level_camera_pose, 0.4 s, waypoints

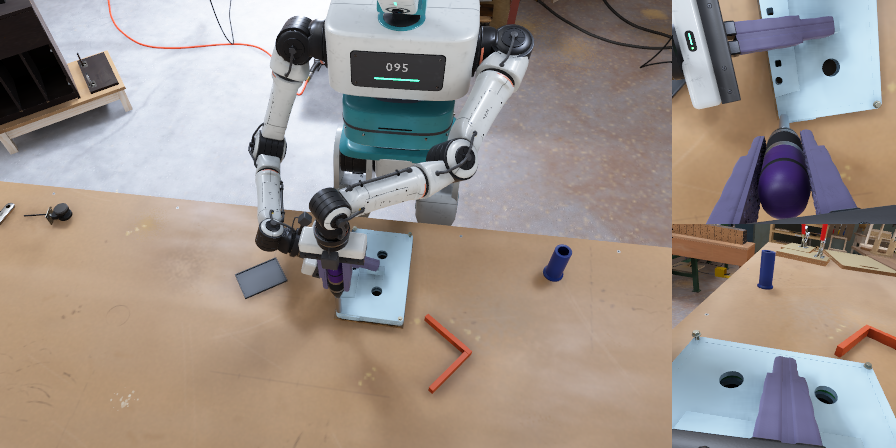R 28 1145 738, 94 32 -15, -15 -1 -99, 0. L -56 1055 636, 0 100 0, 98 0 -18, 35. Base. Camera 1210, -4 80 60, 100 5 0
R507786434594532485485499401000 L486764409500600500598500482035 B500500500

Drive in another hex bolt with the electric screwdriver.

R507788434593534486485500401000 L486763409500600500598500482025
